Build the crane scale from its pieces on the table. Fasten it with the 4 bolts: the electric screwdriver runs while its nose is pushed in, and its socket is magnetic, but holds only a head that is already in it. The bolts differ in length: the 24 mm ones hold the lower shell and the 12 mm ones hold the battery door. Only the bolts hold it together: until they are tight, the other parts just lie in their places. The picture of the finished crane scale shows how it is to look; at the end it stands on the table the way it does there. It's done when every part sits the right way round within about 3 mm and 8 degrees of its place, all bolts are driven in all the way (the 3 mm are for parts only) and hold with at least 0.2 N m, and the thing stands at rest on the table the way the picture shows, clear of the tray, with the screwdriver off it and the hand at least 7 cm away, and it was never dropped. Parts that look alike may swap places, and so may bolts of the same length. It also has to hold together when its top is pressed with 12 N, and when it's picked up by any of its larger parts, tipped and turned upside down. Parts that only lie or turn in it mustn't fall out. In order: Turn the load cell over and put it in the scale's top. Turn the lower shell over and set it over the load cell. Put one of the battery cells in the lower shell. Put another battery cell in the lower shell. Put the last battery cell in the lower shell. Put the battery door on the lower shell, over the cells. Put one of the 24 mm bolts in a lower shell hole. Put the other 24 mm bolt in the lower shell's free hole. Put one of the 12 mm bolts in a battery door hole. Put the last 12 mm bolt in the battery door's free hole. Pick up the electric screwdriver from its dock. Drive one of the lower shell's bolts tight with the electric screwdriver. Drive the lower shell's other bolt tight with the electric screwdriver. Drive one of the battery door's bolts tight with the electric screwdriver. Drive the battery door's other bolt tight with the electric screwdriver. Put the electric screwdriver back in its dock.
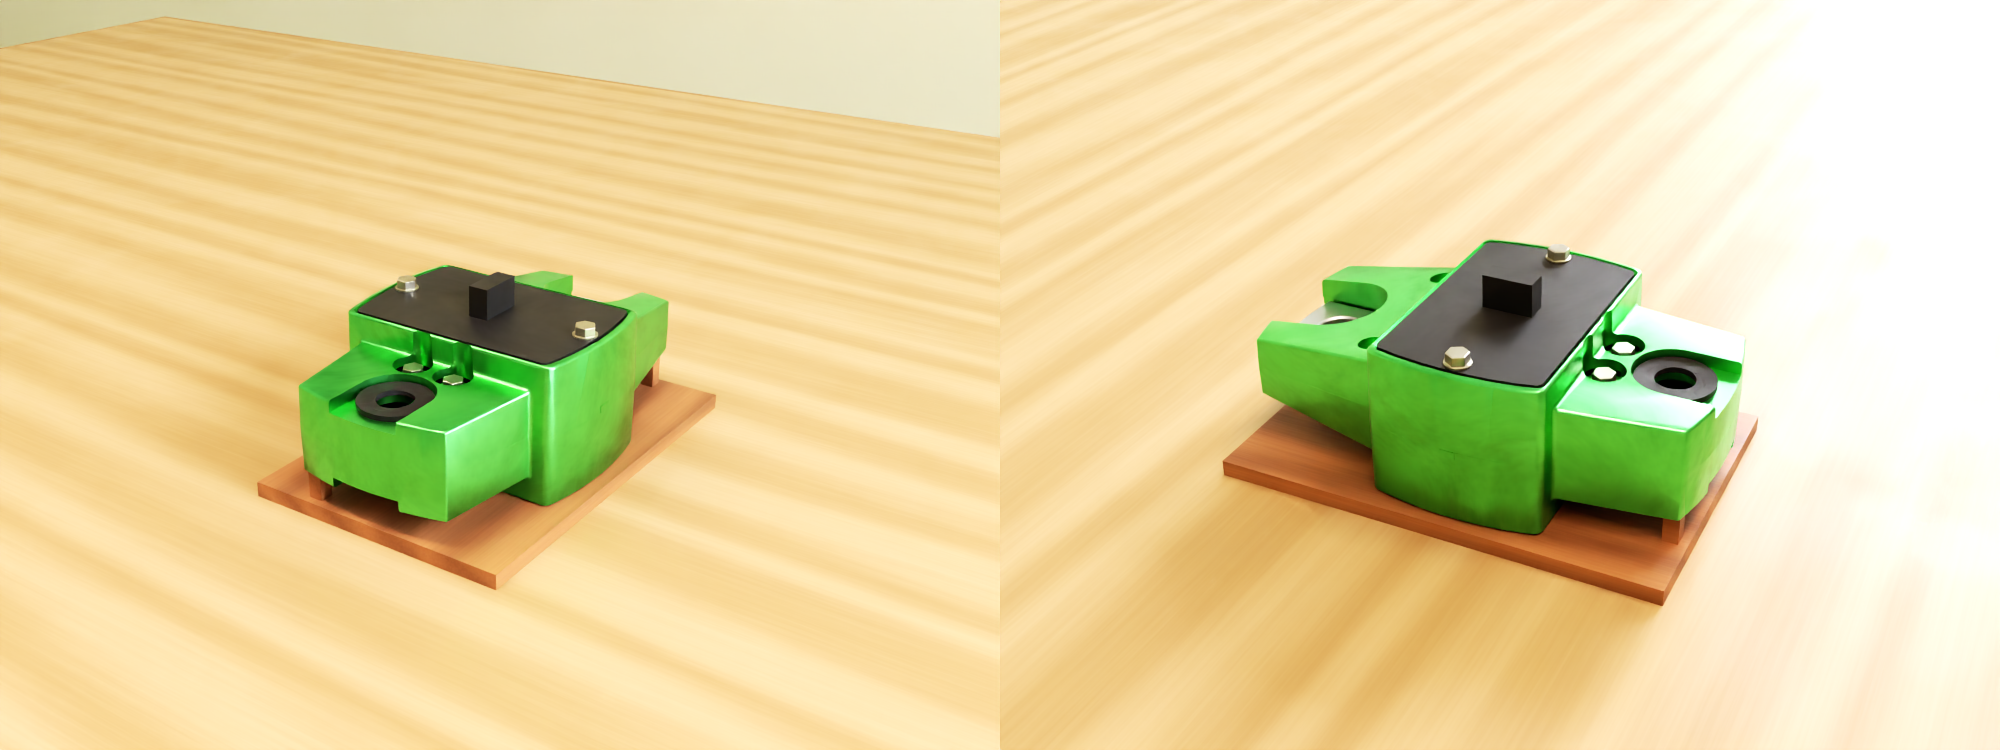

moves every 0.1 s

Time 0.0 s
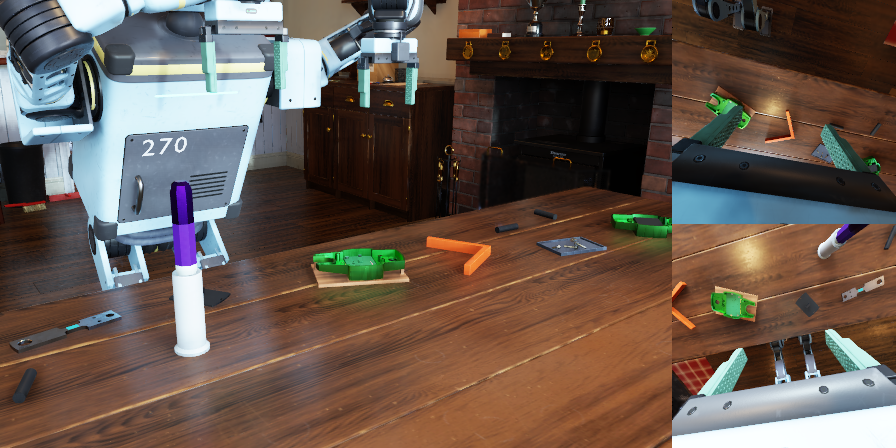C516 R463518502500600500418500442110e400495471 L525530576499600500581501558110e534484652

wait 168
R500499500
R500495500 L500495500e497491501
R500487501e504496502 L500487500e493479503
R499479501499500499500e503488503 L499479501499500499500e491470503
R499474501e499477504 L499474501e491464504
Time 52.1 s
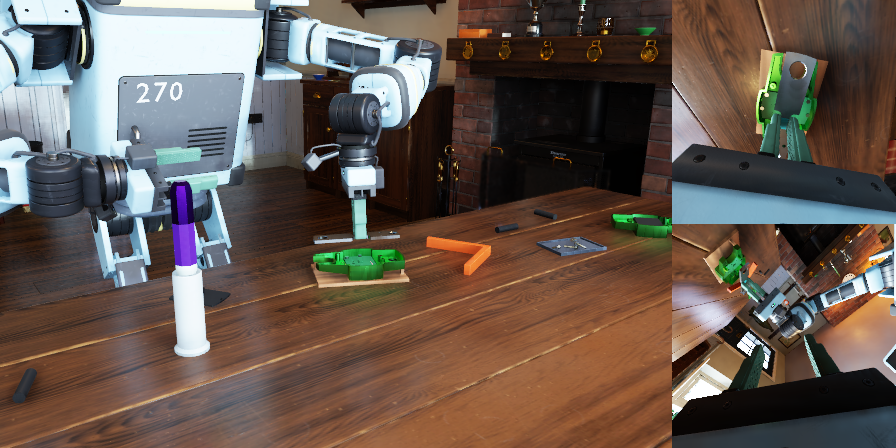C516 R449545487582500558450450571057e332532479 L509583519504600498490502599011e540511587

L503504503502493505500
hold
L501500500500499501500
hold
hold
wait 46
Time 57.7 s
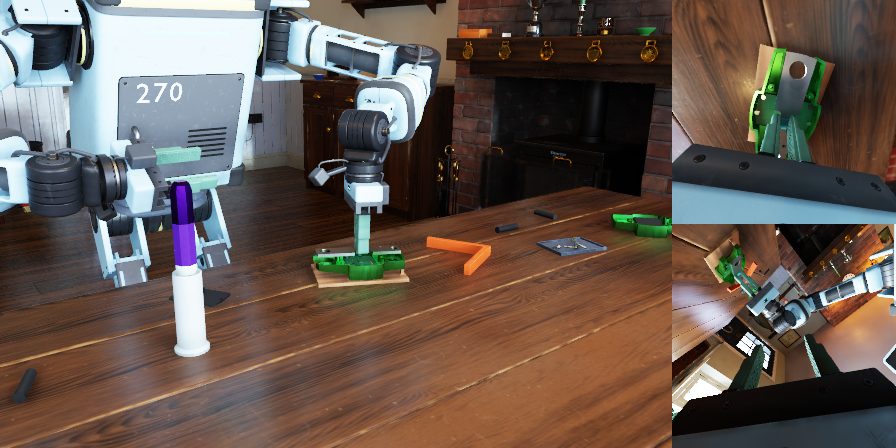C516 R449545487582500558450450571057e332531478 L510591520499600500483500599011e539514588

L500509501
L500505500
hold
hold
L500501500500500500500
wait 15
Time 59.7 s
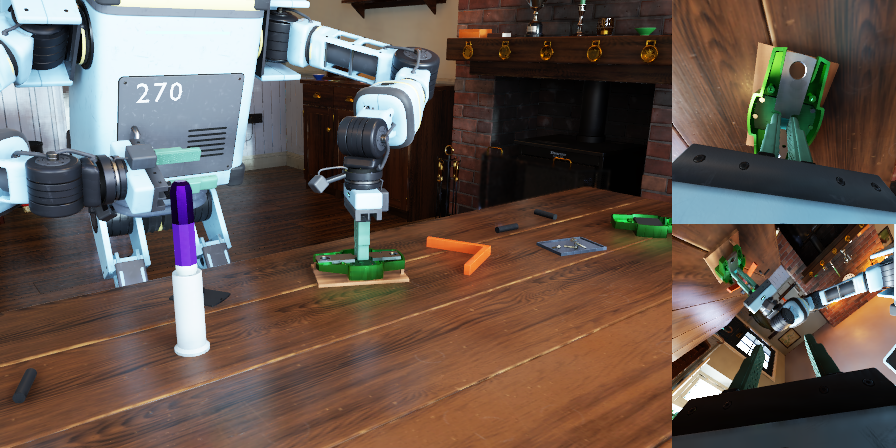C516 R449545487582500558450450571057e332531478 L510593520500600500483500599011e539515587

hold
hold
hold
hold
hold
hold
hold
hold
hold
hold
L499501501
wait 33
L500501501500500500514
L500501501500500500510
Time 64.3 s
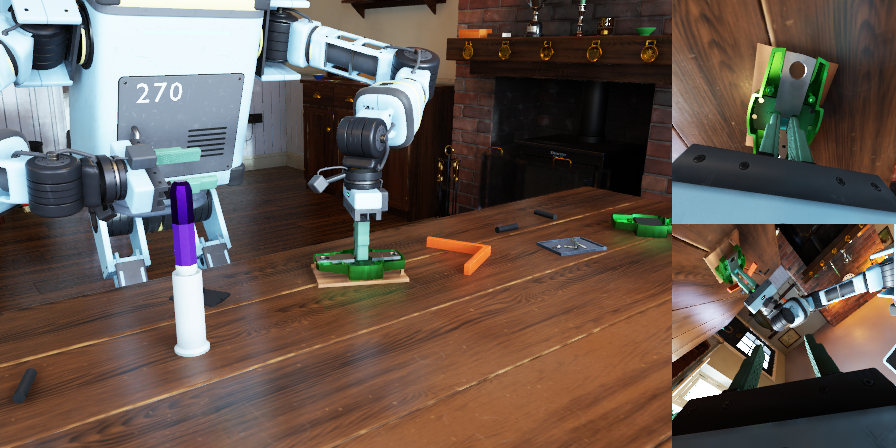C516 R449545487582500558450450571057e332531478 L509594520500600500483500599019e539515588

hold
L500499499
L500498499
L500492499
L501487500
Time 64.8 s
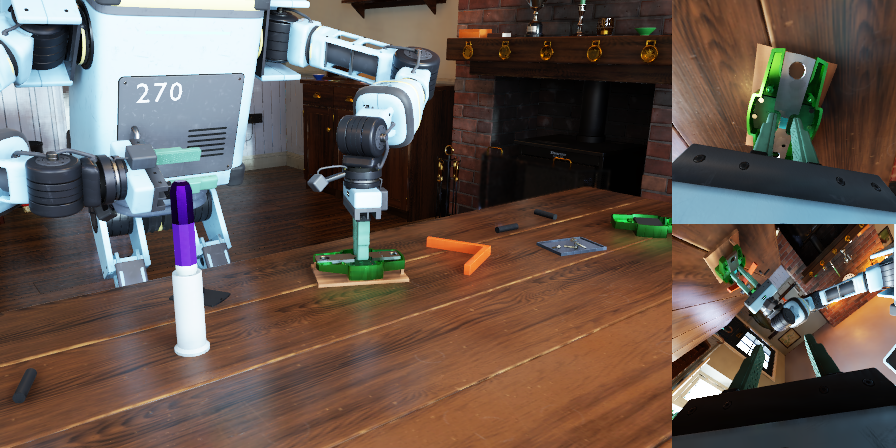C516 R449545487582500558450450571057e332531478 L509592520500600500483500599021e539515588

L504483501
L507482502
L512479502
L514479502
L509488501
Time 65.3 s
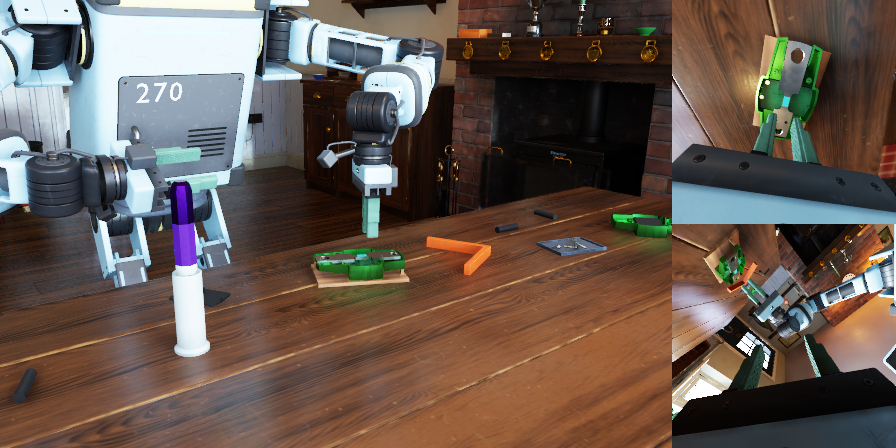C516 R449545487582500558450450571057e332531478 L514582521500600500483500599021e542510591

hold
L500500500
hold
hold
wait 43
L504501498500501500540
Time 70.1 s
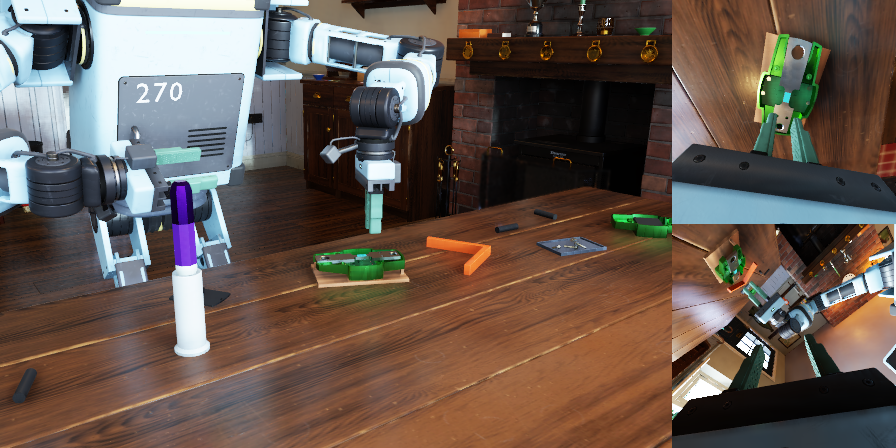C516 R449545487582500558450450571057e332531478 L515581521500600500484500599021e542510591

L512503493500504500540
L523506487500507500540e498499493
L533508481500510500540
L539508477500512500540
L540509478500513500540
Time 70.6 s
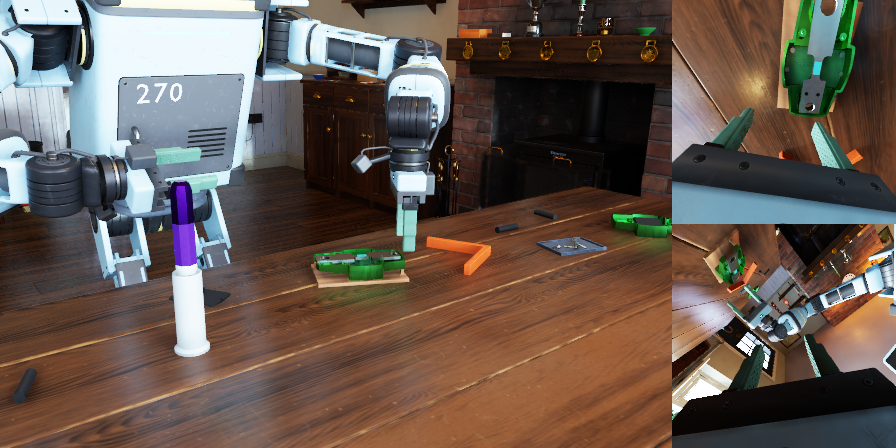C516 R449545487582500558450450571057e332532478 L531585511499600500501500600088e540510587

L541510478500513500529
L542509477499513500500
L539508478499512499500
L532507482500510499500
L523505486500507499500
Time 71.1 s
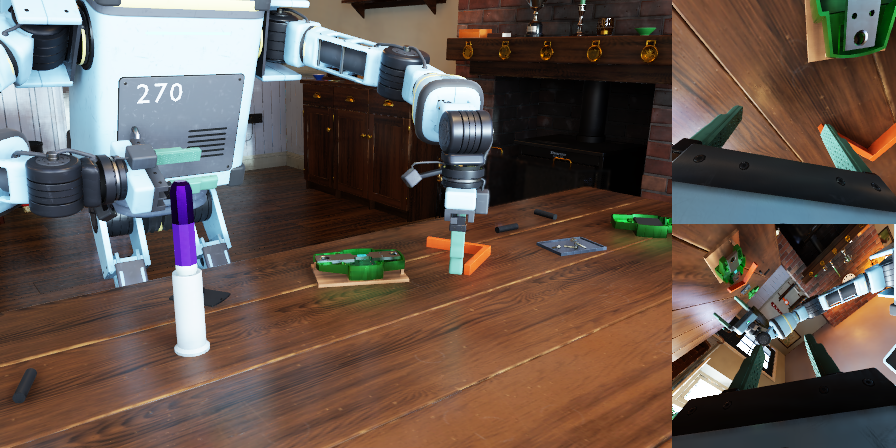C516 R449545487582500558450450571057e332532478 L551589501499600500522500598110e532514574

L515503491499505499500
L508501495
hold
hold
hold
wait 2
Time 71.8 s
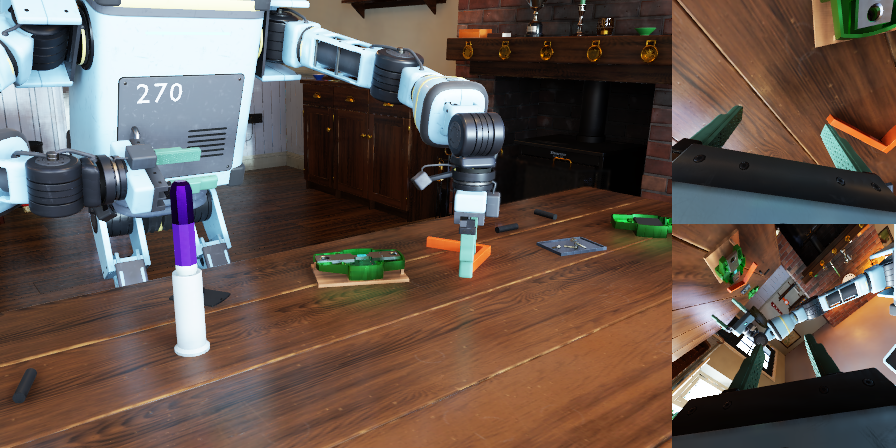C516 R449545487582500558450450571057e332532478 L553589499500600499525501597110e528515569

hold
B500501500
B500503500
B500506500
B500509500
L501501501 B500511500
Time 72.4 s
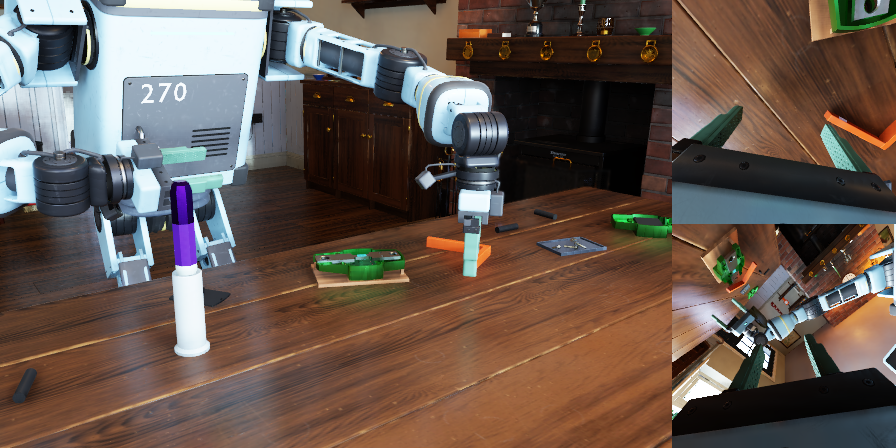C516 R451545489582500558450450571057e334532479 L556589500500600499525501597110e530515571

B500513500
B500515500
B500517500
B500519500
B500521500
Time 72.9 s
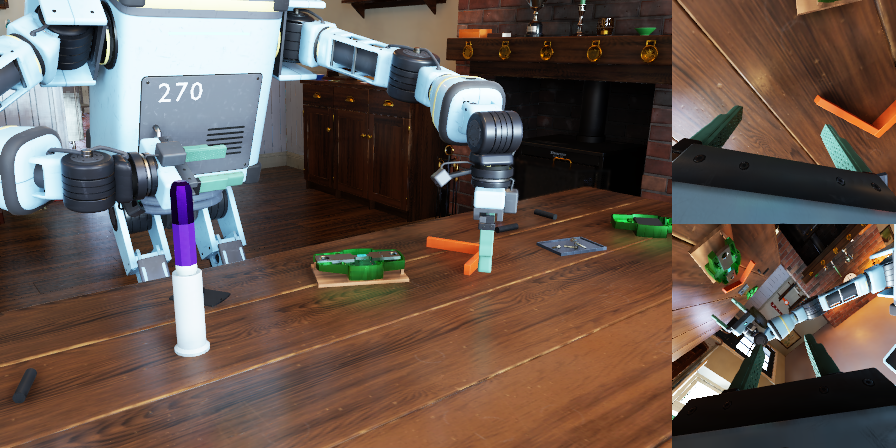C516 R458545493582500558450450571057e341532484 L562590505500600499525501597110e537515576

B500523500
B500525500
B500527500
B500528500
B500530500
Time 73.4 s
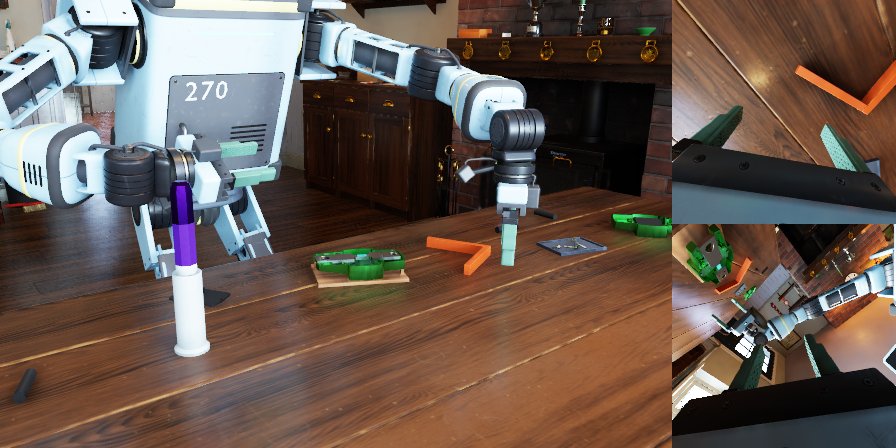C516 R470545502582500558450450571057e352532492 L575590514500600499525501597110e548515584

B500532500
B500533500
B500534500
B500535500
B500537500
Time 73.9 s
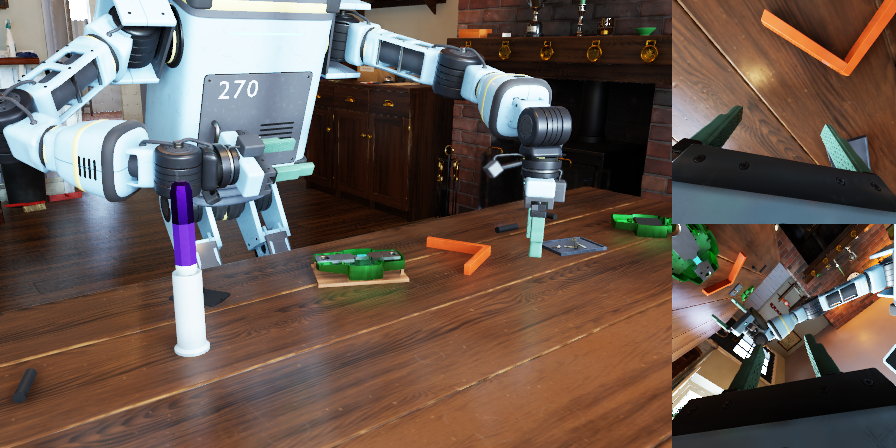C516 R486545513582500558450450571057e367532503 L590590525500600499525501597110e563515594

B500538500
B500538499
B500538499
B500539500
B500540500
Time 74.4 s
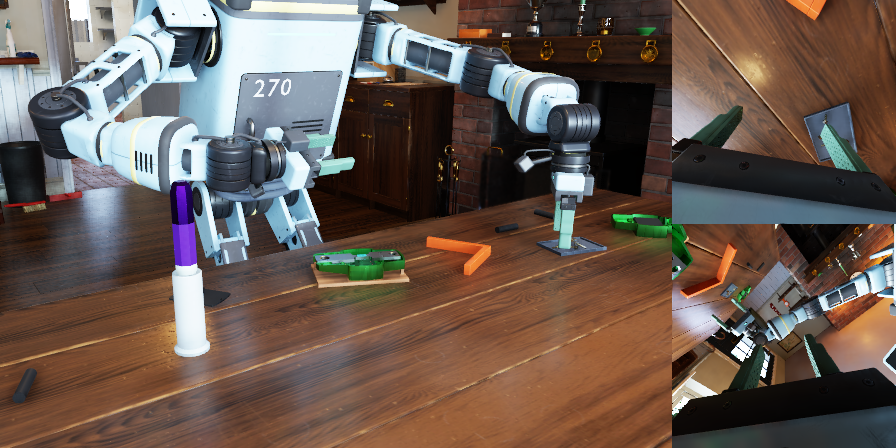C516 R503545525582500558450450571057e384532515 L608590537500600499525501597110e581515606

B500540500
B500540500
B500540500
B500540500
B500539500
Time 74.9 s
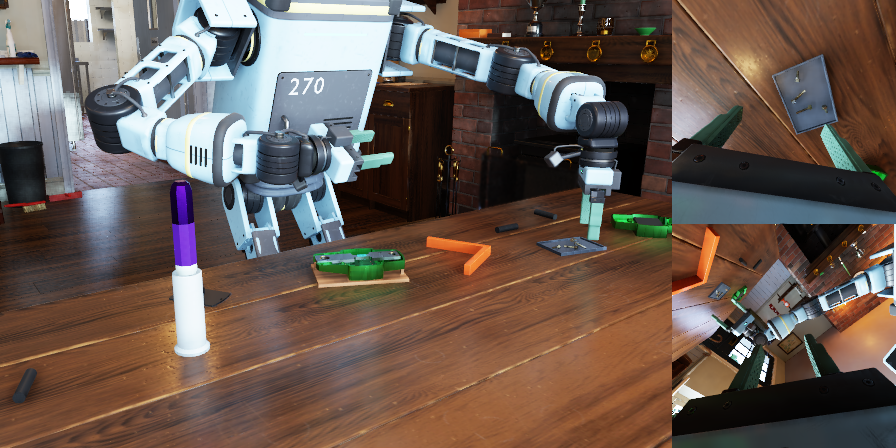C516 R521545538582500558450450571057e402532528 L626590550500600499525501597110e599515619

B500539500
B500539500
B500538500
B500537500
B500536500
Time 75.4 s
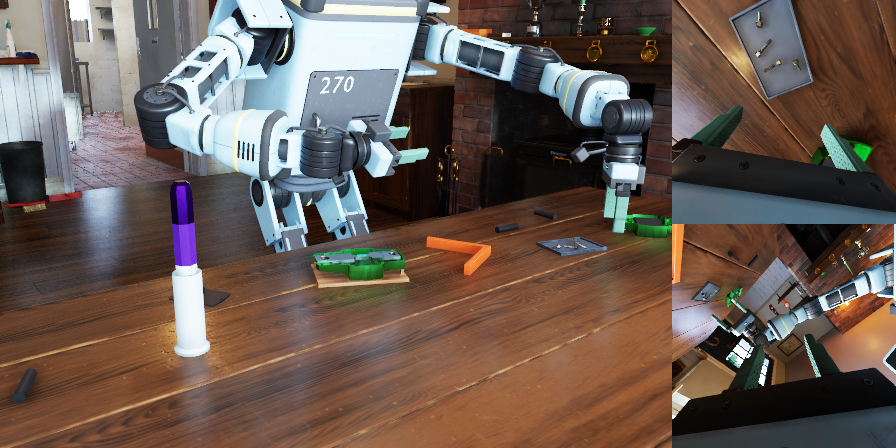C516 R538545550582500558450450571057e419532540 L643590562500600499525501597110e616515631

B500535500
B500534500
B500532500
B500531500
B500530500
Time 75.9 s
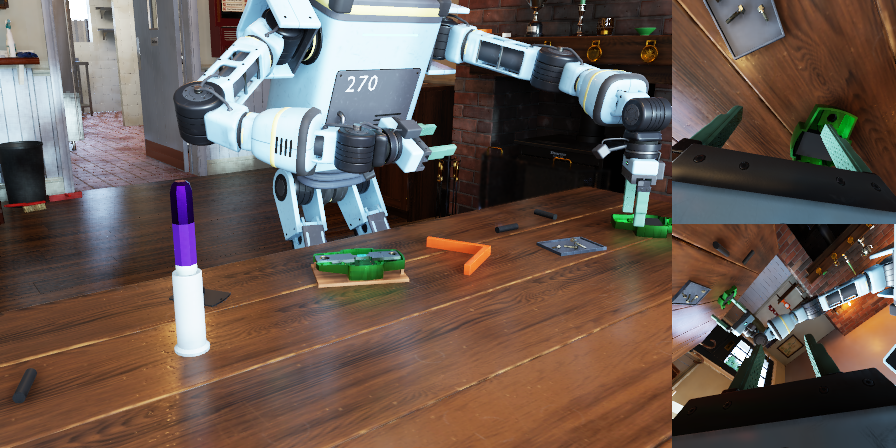C516 R553545561582500558450450571057e434532551 L657590572500600499525501597110e631515642

B500528500
B500526500
B500524500
B500523500
B500521500
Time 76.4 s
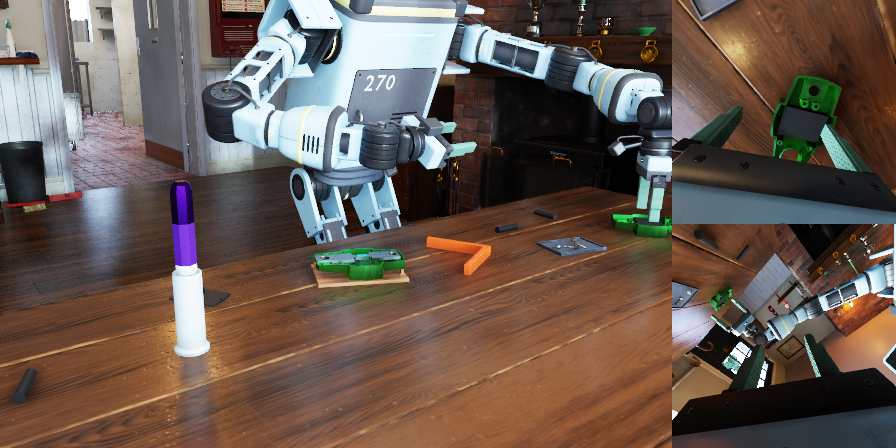C516 R564545569582500558450450571057e446532559 L668590580500600499525501597110e642515650

B500519500
B500516500
B500514500
B500512500
B500510500
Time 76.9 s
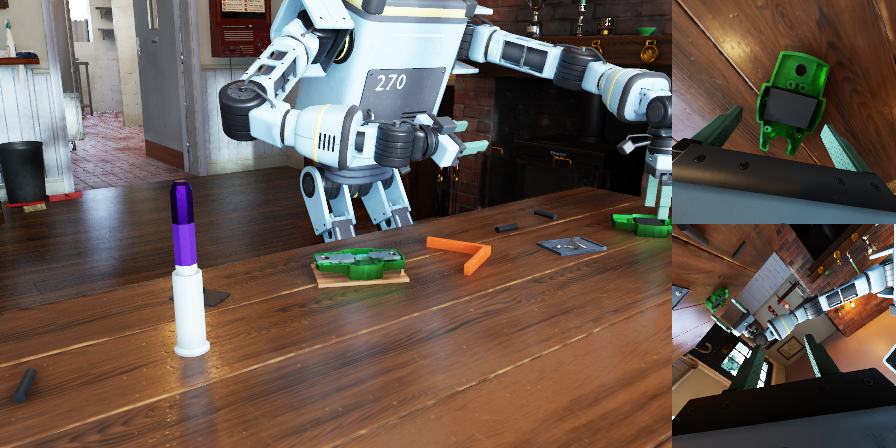C516 R570545573582500558450450571057e453532564 L675590585500600499525501597110e649515655

B500508500
B500506500
hold
hold
hold
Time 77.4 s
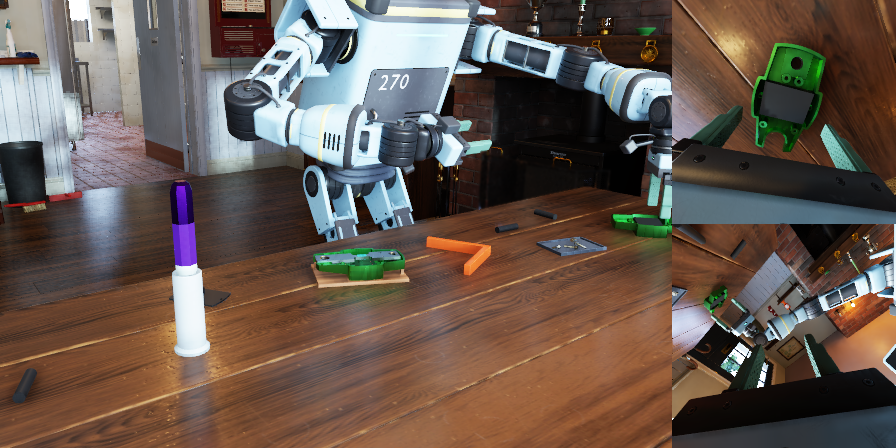C516 R572545574582500558450450571057e455532566 L677590586500600499525501597110e651515657

hold
hold
hold
hold
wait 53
L497504500
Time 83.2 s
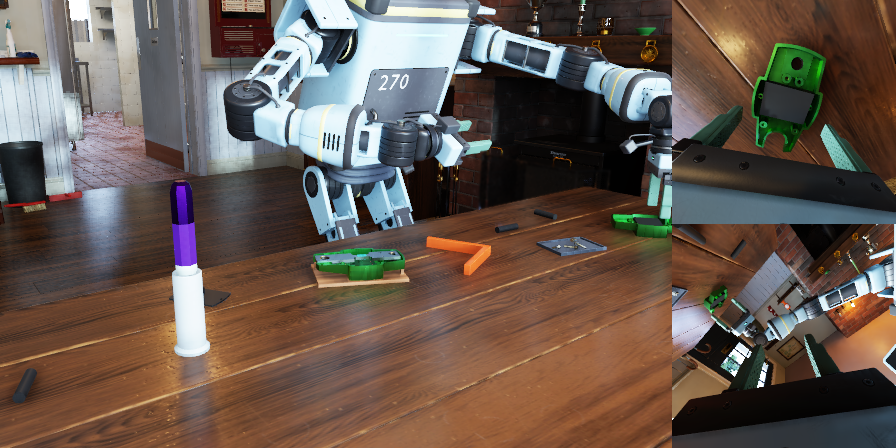C516 R572545574582500558450450571057e455532565 L677590586500600499525501597110e651515657

L491512502500502500500
L488519503
L493519502500501500500
L497514500500501500500
L499507500
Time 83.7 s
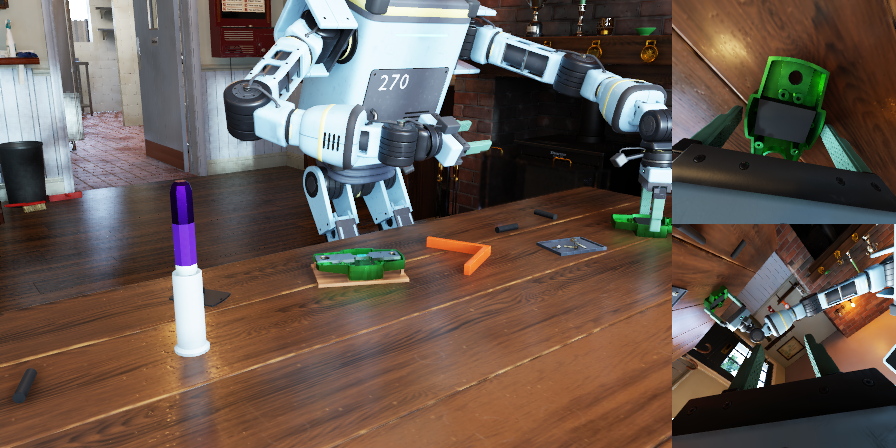C516 R572545574582500558450450571057e455532565 L673598587500600499527501596110e650520657

hold
hold
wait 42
L500500500500500500460
L500500500500500500460
L500500500500500500460
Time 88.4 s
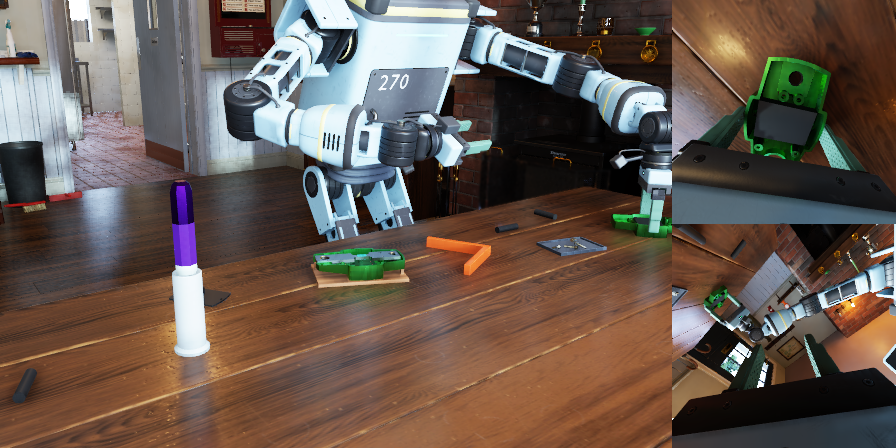C516 R572545574582500558450450571057e455532565 L673598587500600499527501596099e650520657

L500500500500500500490
L500496500500500500490
L500489500500500500490
L499480500501499501500
L495472501502497502500
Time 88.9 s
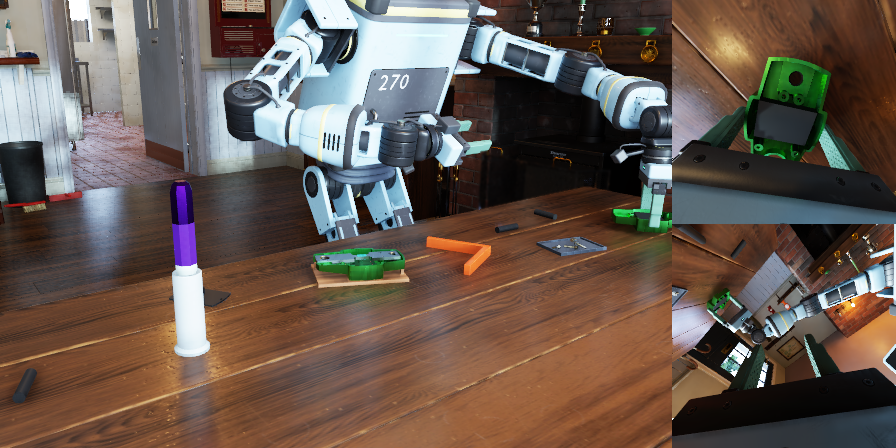C516 R572545574582500558450450571057e455532565 L673594587499600500527500596098e652518658

L486471503505493506500
L474474504510487511500
R500500500497500498540 L464479505513483516500
R502501501493500495500 L459480504513480519500
R504500503487500491500 L457480504512479520500e494499493
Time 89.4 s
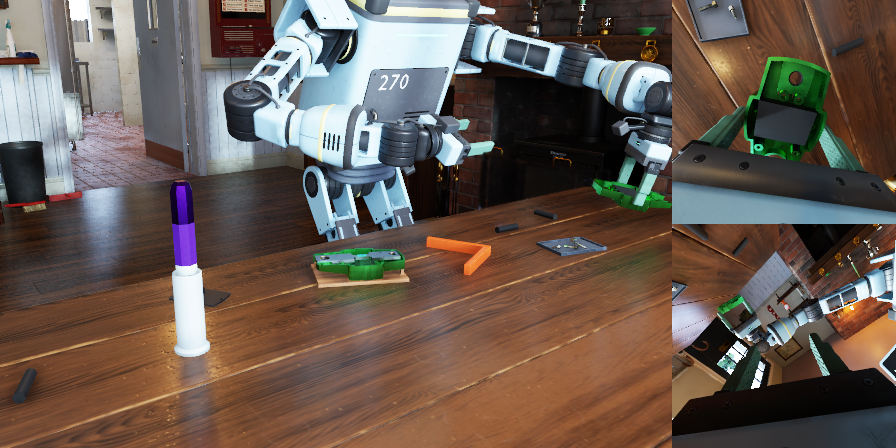C516 R572545574582500558449453572069e455532566 L660581589479597513507488599098e650514654

R506500504481500487500 L456481504510479521500
R506500504478500484500 L456480503508479522500
R506500504477500483500 L458479503507479523500
R506500504477500483500 L458478502505479524500
R506500504477500484500 L457478501503479524500e515516530
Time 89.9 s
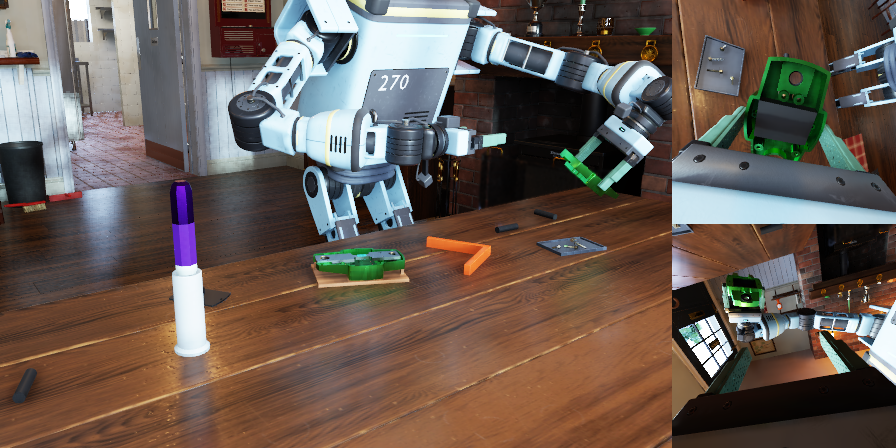C516 R576545576582500558442503582097e457538568 L635569590434575509475467591098e653519660

R506500505477500484500 L457477501501479524500
R506500505478500484500e505507503 L458476499499479525500
R506500505478500484500 L459476497497478525500
R506500504477500484500 L461476497495478524500
R506500505477500483500 L461476498493479524500
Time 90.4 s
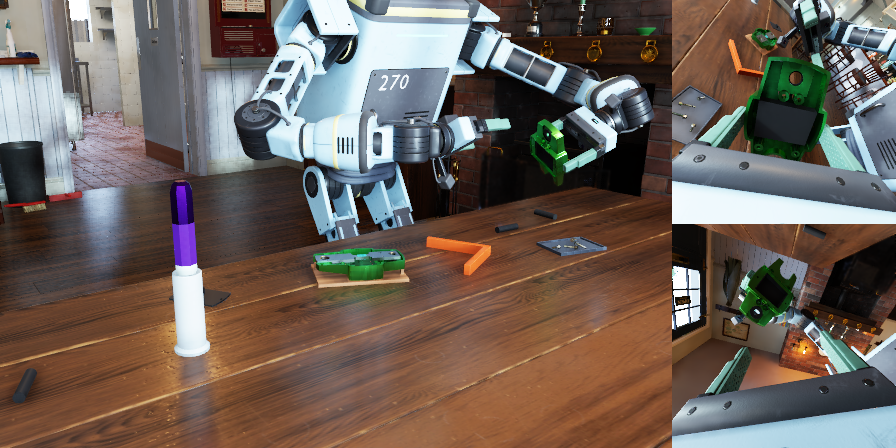C516 R579545579582500558451554569097e460543570 L612557590411539476459454579098e659530680

R506500505477500483500 L461476499491479523500
R506500504479500485500 L466478499491480521500
R505499503483500488500 L474481500492483517500
R504500503488500491500 L482486500494488512500
R502500501493500495500 L489491500495493507500
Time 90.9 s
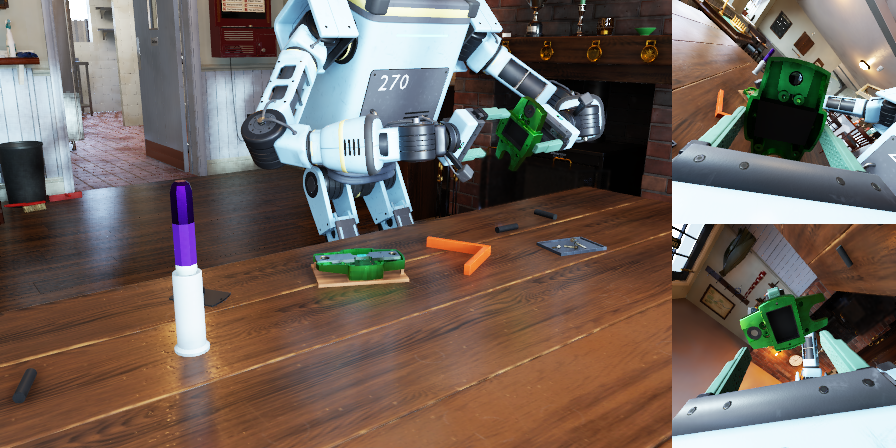C516 R582545581582500558469584544097e464548573 L596546590417504445451450571098e655544696

R501500500496500498500 L494496499497496504500
hold
hold
L500499500
hold
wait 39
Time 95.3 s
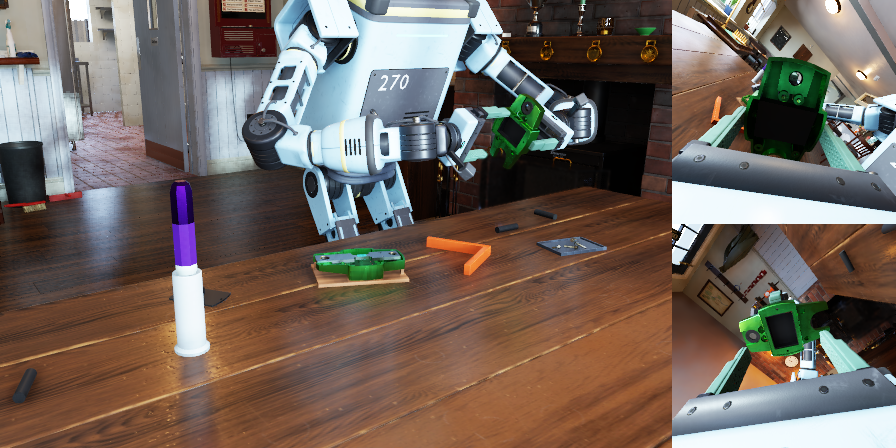C516 R582545581582501558471586541097e464548573 L595545589419500442450450570098e654546697

R501500501500500499484
R505500504
R510499507
R514499510e510500497
R516499511
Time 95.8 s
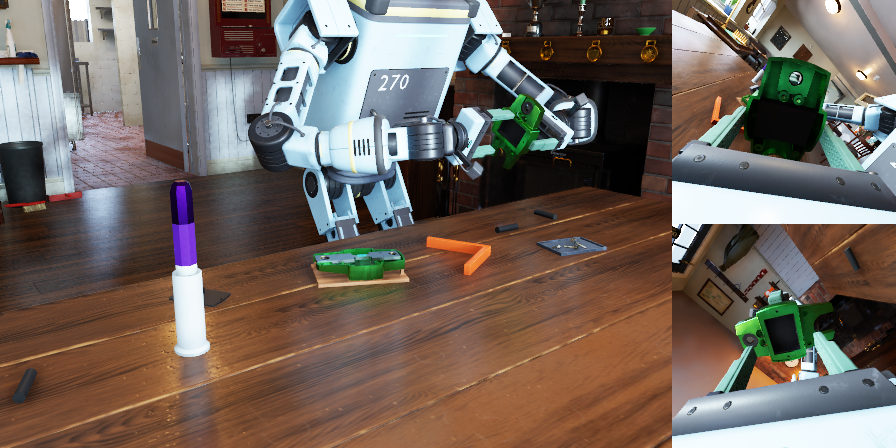C516 R587545584582500558471587541081e467549572 L595545589419500442450450570098e654546697

R515499510
R514500508
R511501507
R508501506
R504500503
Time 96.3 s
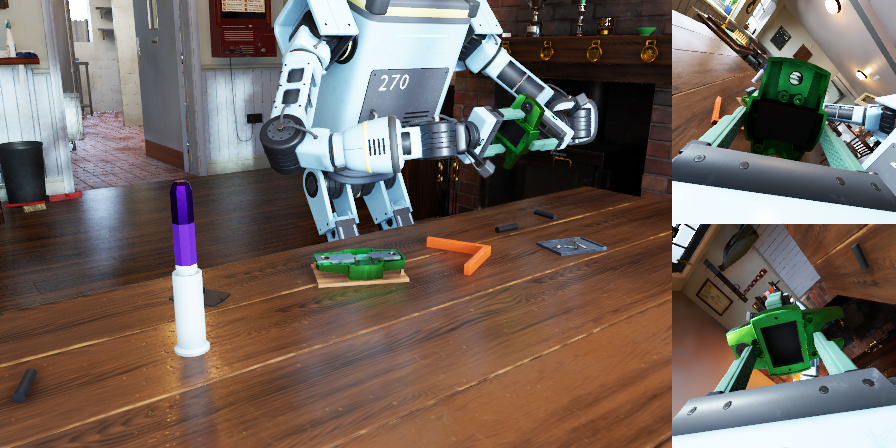C516 R593545588582500558471587541081e473550572 L595545589419500442450450570098e654546697

hold
hold
R500500500500500500460
R500500500500500500460
R500500500500500500460
R500500501500500500460
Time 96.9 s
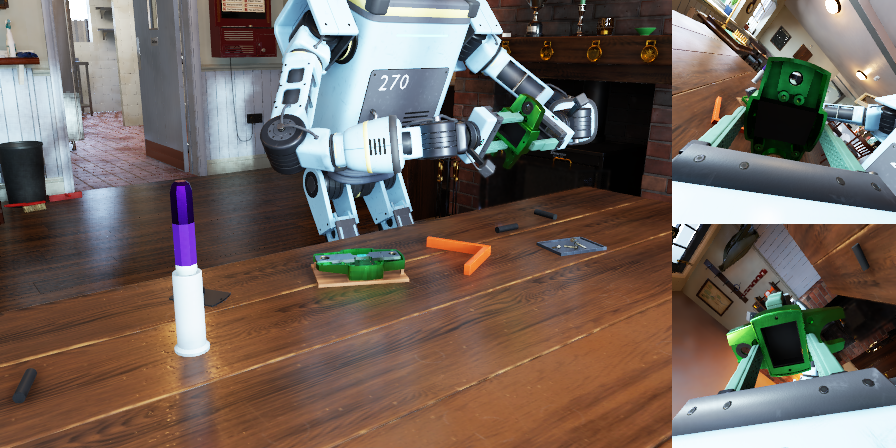C516 R593545588582500558471587541062e473550572 L595545590419500442450450570098e654546697

R500500501500500500490
R500500501500500500490
R500500501500500500490
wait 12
L500500500500500500514
hold
L500500500
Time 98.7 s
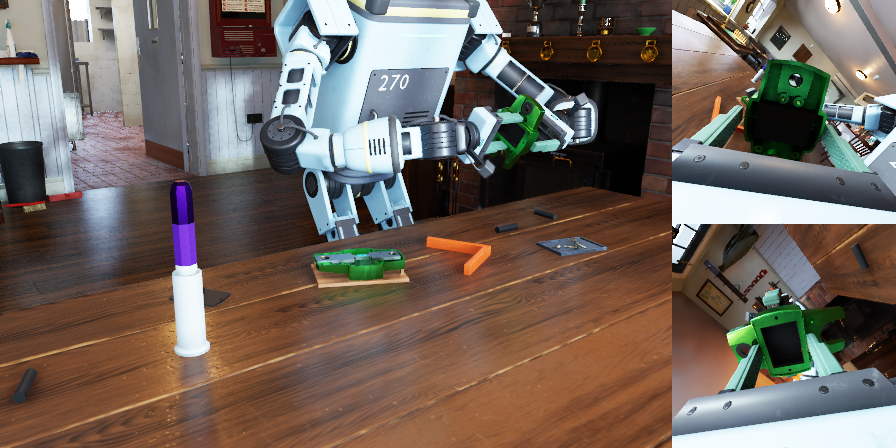C516 R593545589582500558471587541062e473550572 L595545590418500442450450571110e654546697

hold
L504500503
L517501513e505495515
L529501522
L534500525
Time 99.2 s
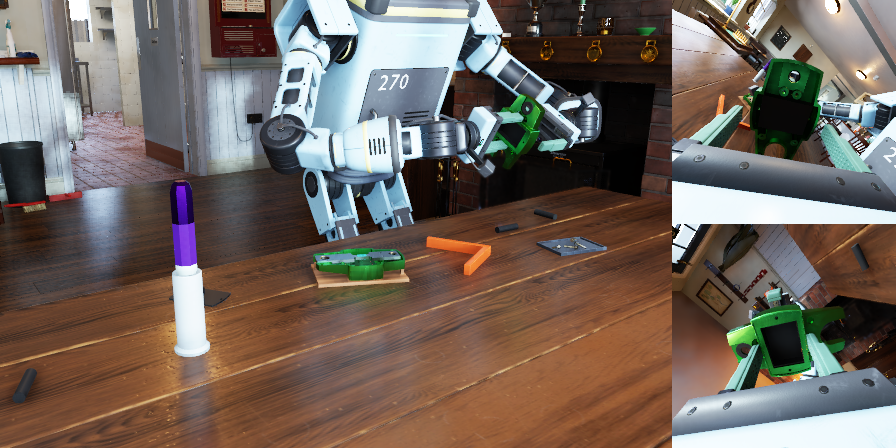C516 R593545588582500558471587541062e473550572 L602545594419500442450450570110e656544703

L533500524
L534499524e502497525
L530500522
L517501513
hold
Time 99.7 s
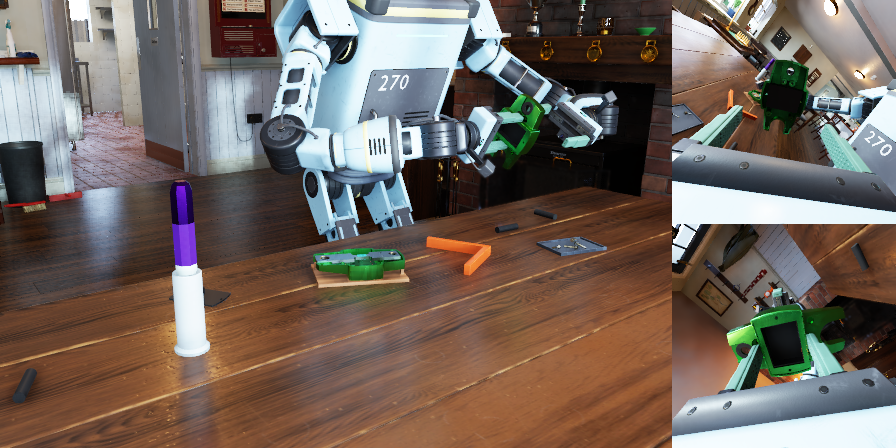C516 R593545589582500558471587541062e473550572 L617545606419500442450450570110e657542715

L499500499
hold
hold
hold
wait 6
R498500498500500501500
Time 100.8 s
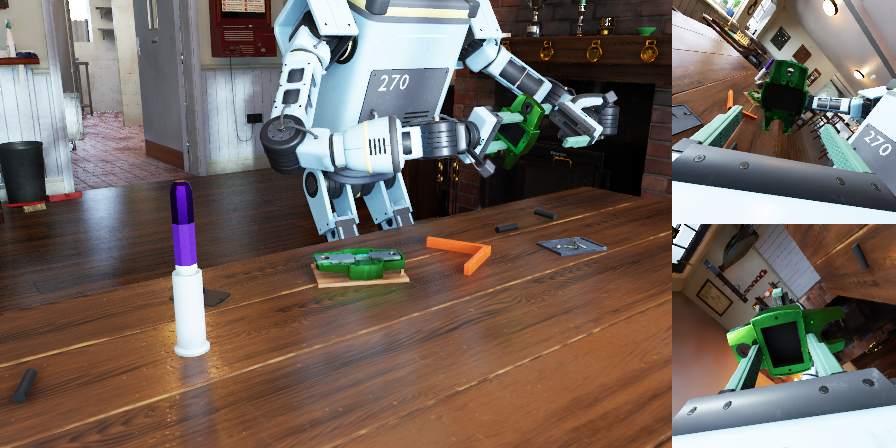C516 R593545588582500558471587541062e473550572 L617545606418500442450450571110e657542714

R491503491497500504500
R483507484494500507500
R474512476491499512500
R468515471490499515500
R465516467489499516500
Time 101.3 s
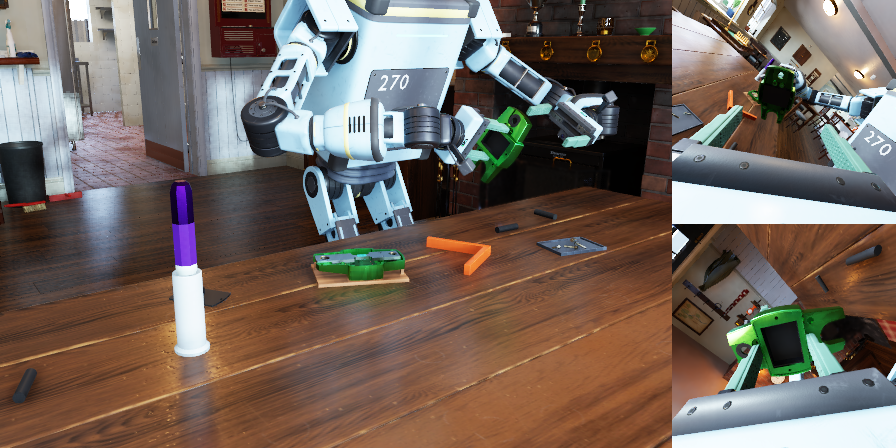C516 R580551577579525557453584528062e464540567 L617545606418500442450450571110e657542714

R464516466488499516500e480469489
R465515466488499516500
R465515466488499516500
R465515465488499516500
R464514465488499516500
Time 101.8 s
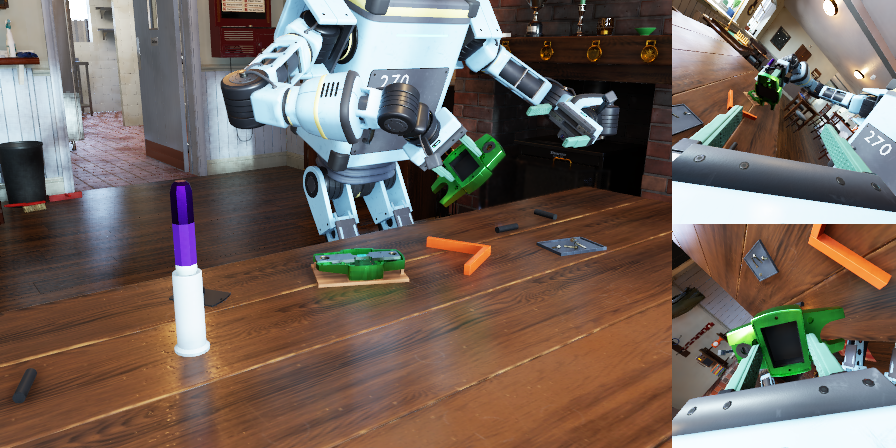C516 R561560558564559548429570509062e455526563 L617545606418500442450450571110e657542714

R464515467488499516500
R464514467488499515500
R463513466488499516500e494484497
R463513467488499516500
R462514466487499516500
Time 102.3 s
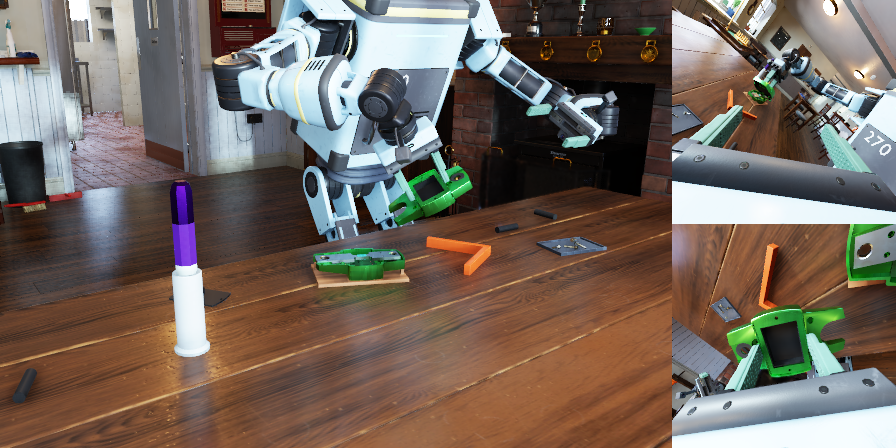C516 R540567540541585532411545494062e451517561 L617545606418500442450450571110e657542714

R462514466487499516500
R463513466487499515500
R464513466488499515500
R465512466488499515500
R466511467488499515500
